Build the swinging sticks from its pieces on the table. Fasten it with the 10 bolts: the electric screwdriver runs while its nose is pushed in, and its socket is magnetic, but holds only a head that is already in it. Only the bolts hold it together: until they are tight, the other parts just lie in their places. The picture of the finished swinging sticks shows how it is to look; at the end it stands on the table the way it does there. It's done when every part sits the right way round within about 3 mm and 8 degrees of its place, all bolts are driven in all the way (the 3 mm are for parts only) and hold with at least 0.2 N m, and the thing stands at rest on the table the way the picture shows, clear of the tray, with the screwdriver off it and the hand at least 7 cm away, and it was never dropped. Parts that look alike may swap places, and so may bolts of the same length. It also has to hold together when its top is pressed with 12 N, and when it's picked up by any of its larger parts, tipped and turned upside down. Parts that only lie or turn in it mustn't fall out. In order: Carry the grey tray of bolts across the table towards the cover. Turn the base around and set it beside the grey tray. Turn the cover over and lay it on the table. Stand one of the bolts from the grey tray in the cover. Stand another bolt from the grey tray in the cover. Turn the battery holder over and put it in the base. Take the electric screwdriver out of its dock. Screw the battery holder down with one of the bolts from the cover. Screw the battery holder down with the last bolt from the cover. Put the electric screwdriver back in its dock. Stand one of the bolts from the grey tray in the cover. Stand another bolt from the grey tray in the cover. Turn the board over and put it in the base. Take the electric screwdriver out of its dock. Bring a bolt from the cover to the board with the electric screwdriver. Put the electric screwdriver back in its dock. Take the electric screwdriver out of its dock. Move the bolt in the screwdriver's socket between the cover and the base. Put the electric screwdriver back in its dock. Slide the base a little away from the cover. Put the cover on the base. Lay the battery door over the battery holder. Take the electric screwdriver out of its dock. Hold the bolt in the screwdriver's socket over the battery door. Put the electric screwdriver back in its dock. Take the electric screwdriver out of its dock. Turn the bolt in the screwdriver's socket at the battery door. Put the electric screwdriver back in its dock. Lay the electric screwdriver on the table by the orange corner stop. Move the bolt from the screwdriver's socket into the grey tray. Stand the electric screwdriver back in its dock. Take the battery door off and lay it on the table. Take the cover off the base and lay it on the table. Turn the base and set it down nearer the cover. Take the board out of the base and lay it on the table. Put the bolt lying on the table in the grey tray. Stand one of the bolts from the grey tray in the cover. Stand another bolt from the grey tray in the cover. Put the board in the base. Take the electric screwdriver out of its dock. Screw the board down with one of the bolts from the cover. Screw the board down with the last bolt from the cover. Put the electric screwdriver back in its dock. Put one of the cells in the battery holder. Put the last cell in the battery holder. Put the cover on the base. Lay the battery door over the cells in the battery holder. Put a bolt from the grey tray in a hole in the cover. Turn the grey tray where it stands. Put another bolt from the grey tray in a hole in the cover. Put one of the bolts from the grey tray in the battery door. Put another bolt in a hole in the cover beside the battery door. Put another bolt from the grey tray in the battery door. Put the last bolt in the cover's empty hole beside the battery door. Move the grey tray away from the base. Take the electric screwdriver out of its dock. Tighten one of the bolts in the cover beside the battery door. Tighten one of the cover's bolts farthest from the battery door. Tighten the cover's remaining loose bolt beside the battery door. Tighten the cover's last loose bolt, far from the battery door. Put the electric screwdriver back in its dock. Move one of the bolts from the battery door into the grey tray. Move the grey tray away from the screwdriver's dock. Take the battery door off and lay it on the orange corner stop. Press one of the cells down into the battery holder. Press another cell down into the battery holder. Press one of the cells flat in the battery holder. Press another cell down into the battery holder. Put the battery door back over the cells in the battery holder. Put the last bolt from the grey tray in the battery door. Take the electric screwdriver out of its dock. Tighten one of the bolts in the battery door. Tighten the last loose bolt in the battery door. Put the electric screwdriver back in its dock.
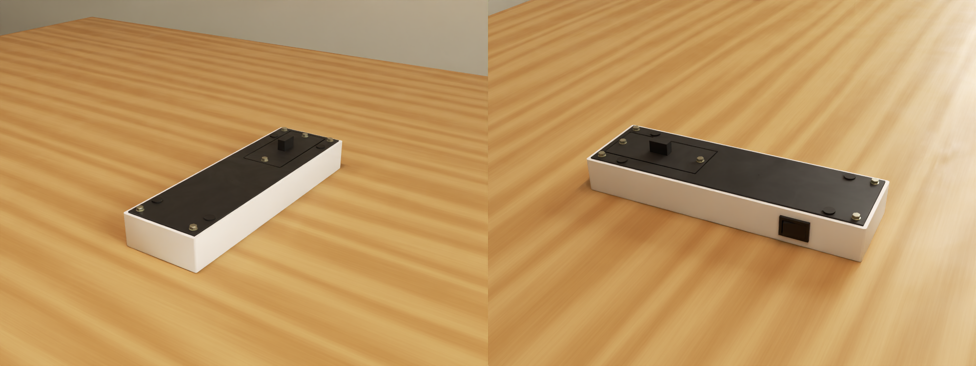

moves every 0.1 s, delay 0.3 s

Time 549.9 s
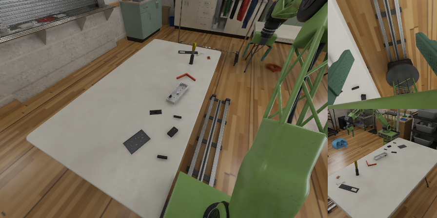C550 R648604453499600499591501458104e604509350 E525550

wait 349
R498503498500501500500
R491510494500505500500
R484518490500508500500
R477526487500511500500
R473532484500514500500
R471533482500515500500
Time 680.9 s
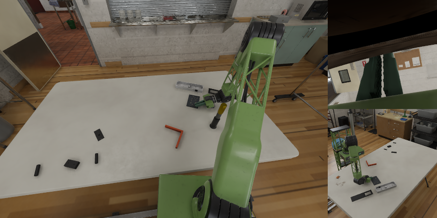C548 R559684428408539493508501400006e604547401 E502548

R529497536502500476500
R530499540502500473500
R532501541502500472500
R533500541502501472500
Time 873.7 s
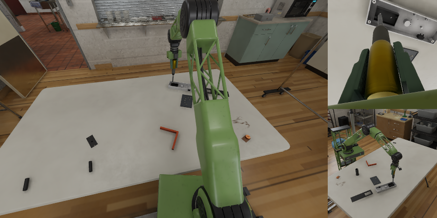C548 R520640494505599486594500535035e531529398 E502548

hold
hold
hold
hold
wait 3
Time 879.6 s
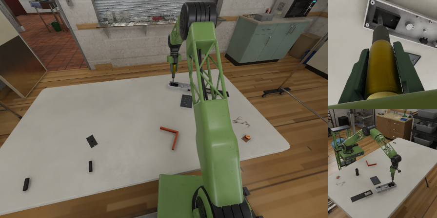C548 R521648493505599486594500535035e531532400 E502548

R498504499
R499505499
R501504499
hold
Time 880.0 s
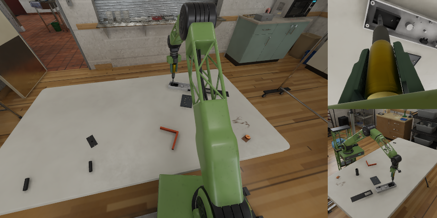C548 R520649494506599486594499535035e531532400 E502548

R500503501
hold
R500505500
hold
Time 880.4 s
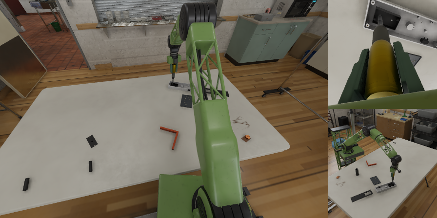C548 R521649493505599486594500535035e531532400 E502548

hold
R500505500
hold
hold
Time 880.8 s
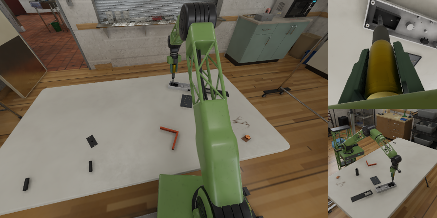C548 R521649493505599486594500535035e531532400 E502548

R500505500
hold
hold
hold
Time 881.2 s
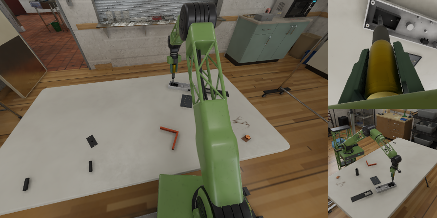C548 R521649493505599486594500535035e531532400 E502548

hold
hold
hold
hold
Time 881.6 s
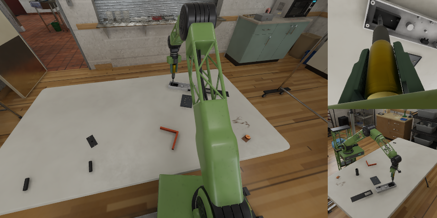C548 R521649493505599486594500535035e531532400 E502548

R500505501
hold
R500506500
hold
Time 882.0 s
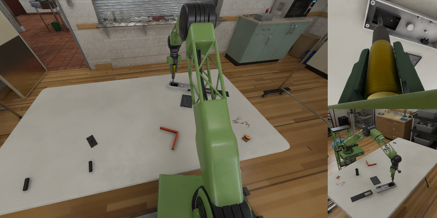C548 R521649493505599486594500535035e531532400 E502548

R500506500
hold
R501507500
hold
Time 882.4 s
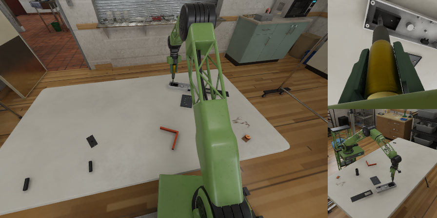C548 R521650493505599486594500535035e531533401 E502548

hold
R500507501
hold
hold
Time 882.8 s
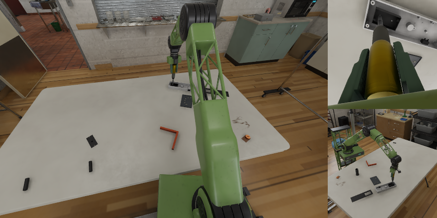C548 R521650493505599486594501535035e531533401 E502548

hold
hold
hold
hold
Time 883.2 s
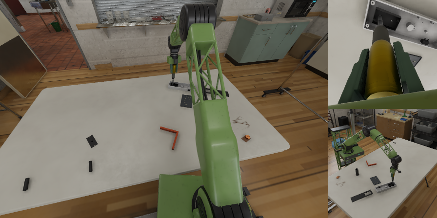C548 R521650494505599485594501535035e531533401 E502548

hold
hold
hold
hold
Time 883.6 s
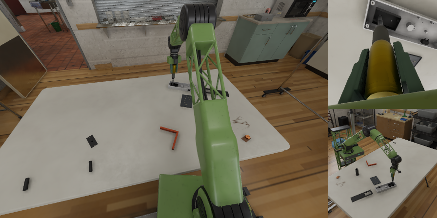C548 R521650494505599485594501535035e531533401 E502548

hold
hold
hold
hold
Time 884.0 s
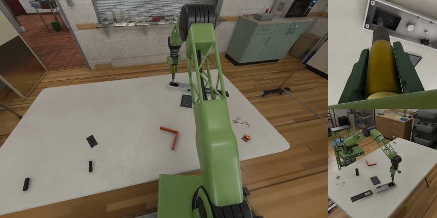C548 R521650494505599485594501535035e531533401 E502548

hold
R500506500
hold
hold
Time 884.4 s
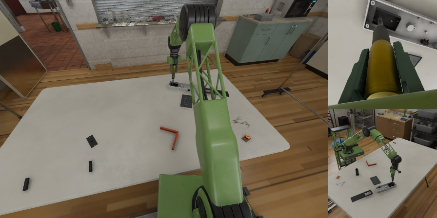C548 R521650494505599485594501535035e531533401 E502548

hold
hold
hold
hold
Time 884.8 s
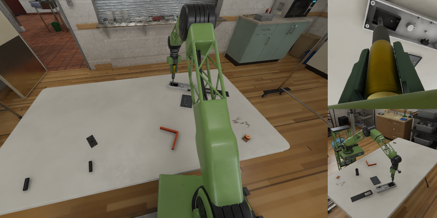C548 R521650494505599486594500535035e531533401 E502548

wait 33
R501501500
R501496500500500501500
R503496499501500503500
R505499498501500504500
R506499498501500504500
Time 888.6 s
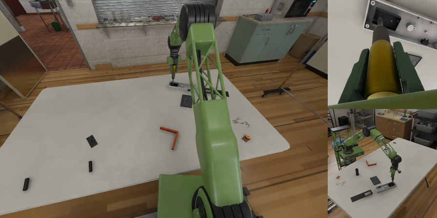C548 R521650493505599486594501535035e531533401 E502548

R507501498501500504500
R509500498501500505500
R510501499501500506500
R509501499501500506500
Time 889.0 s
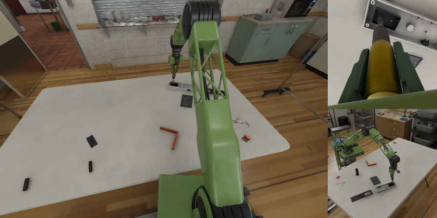C548 R522649493499599487594505535035e534531399 E502548

R509501498502500506500
R509501498502500506500
R509501498501500506500
R509501498501500506500
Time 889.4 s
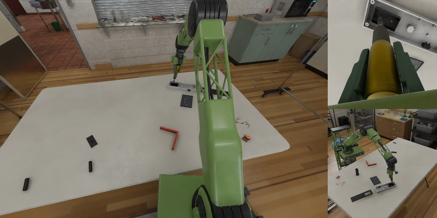C548 R526649492489599489593514535035e540529398 E502548

R510500498501500506500
R509501498501500506500
R509503499502500507500
R508503498502500507500
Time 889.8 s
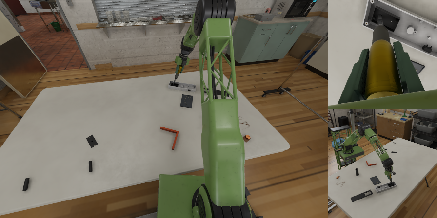C548 R530650492479597492591522536035e546528398 E502548

R507502497501500507500
R507502496501500507500
R508504497502500508500
R508503498502500508500
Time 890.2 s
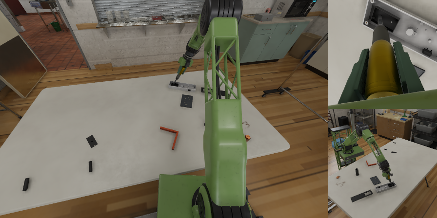C548 R533651491469595494588531537035e552527397 E502548

R508502499501500507500
R506498499501500505500
R504494499
R500490500500500498500
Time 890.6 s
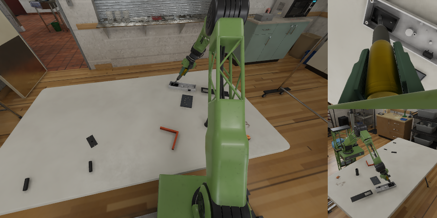C548 R537653490458591497584540537035e558528398 E502548

R494486502498500494500
R488478503497501488500
R489474504496502484500
R506479498494509486500
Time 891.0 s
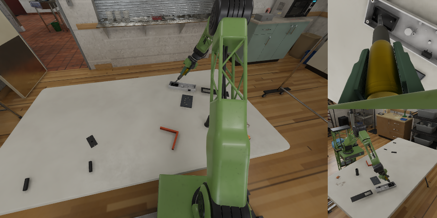C548 R538651490455589497582542538035e560527397 E502548

R528489491493518489500
R542495485493523492500
R545499483493525494500
R547500483493526494500
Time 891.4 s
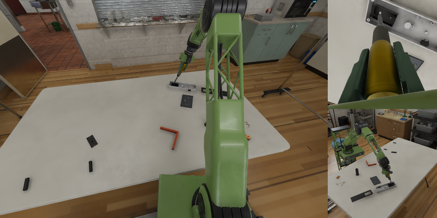C548 R537642490474596493592527530035e552523394 E502548

R548498483494526493500
R547498482494526493500
R547500481495526494500
R545500483496524494500
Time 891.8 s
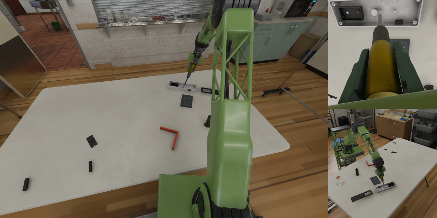C548 R556642483481598491598518490035e560519390 E502548

R539498486496521494500
R528499491497516495500
R519499494498511497500
R510499497499506498500
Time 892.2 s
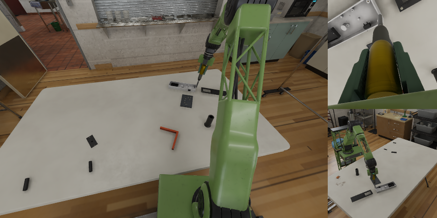C548 R577642475486598489587507452035e570515386 E502548

R504499498
R501499499
R501499500500500500500
hold
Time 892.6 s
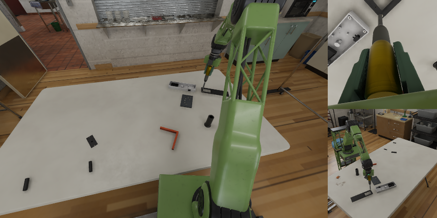C548 R586642472489599488577501437035e574515384 E502548

hold
hold
hold
hold
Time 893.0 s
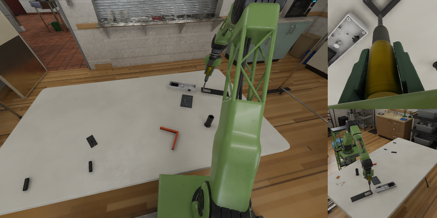C548 R587642472489599488577501436035e574515384 E502548

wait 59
R499500499
R497505497
R495510495
R496511495
R499507497
R500503499
R500501500
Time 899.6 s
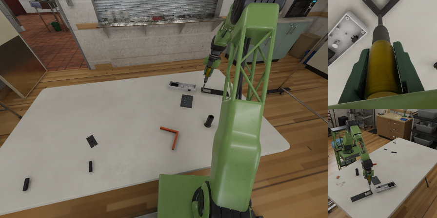C548 R586644471489599488577501436035e573515384 E502548

hold
hold
hold
hold
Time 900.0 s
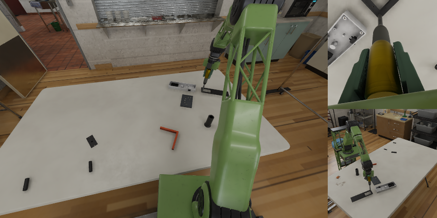C548 R585647470489599488577501436035e574515385 E502548

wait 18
R500499501
hold
hold
hold
hold
hold
hold
hold
hold
hold
R500500500
R500501499
R501502499500496500500
R501501499500488500500
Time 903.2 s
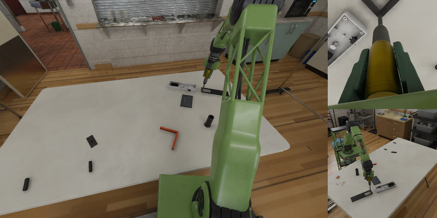C548 R585647470489599488577501436035e574516385 E502548

R501500500500483500500
R500499499500481500500
R500500499500481500500
R500500499500482500500
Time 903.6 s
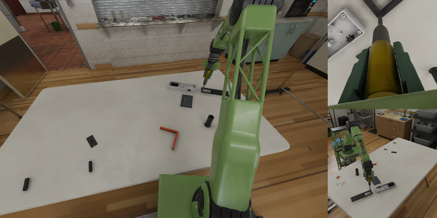C548 R586648470491599487584501446035e573516386 E502548

R501500500500482500500
R502500500500481500500
R502500500500481500500
R501500499500482500500
